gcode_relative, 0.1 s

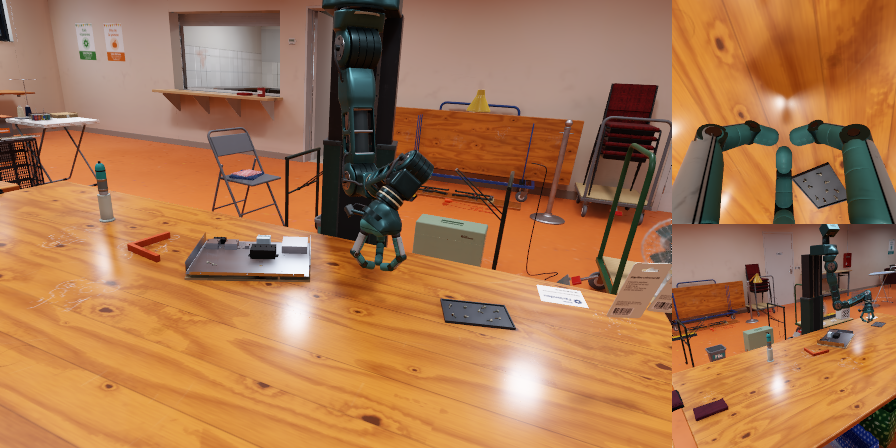R 381 123 77, 2 0 -100, -53 85 -1, 15, tips 0 -16 137, 14 8 137, -14 8 137. Base. Camera 1263 180 494, -93 -17 -34, -19 98 5

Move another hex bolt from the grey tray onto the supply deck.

G91 G1 X1.6 Y23.4 Z0.3 A0.1 B0.1 C2.7 S15.1
